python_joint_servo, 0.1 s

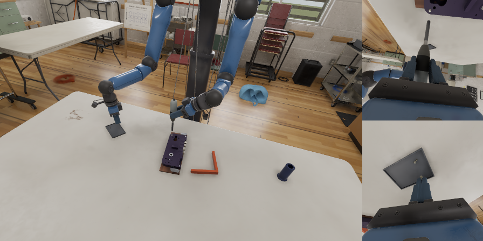R joints 17 16 74 4 -95 -146, 507 -331 38, -4 10 -99, -77 -63 -3, 2. L joints -5 9 97 52 -96 -75, 488 5 188, 0 -78 -62, 100 0 0, 34. Torso joints 727. Base. Camera 1161 206 724, -75 -18 -64, -30 95 8
right.servo_j([0.304, 0.288, 1.297, 0.078, -1.652, -2.556])
right.gripper.move(0.002)
left.servo_j([-0.086, 0.155, 1.687, 0.903, -1.672, -1.304])
left.gripper.move(0.034)
torso.move(0.727)
base.move(0.000, 0.000, 0.000)

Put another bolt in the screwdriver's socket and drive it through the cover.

right.servo_j([0.253, 0.173, 1.459, 0.042, -1.570, -2.574])
right.gripper.move(0.000)
left.servo_j([-0.085, 0.155, 1.689, 0.904, -1.672, -1.304])
left.gripper.move(0.024)
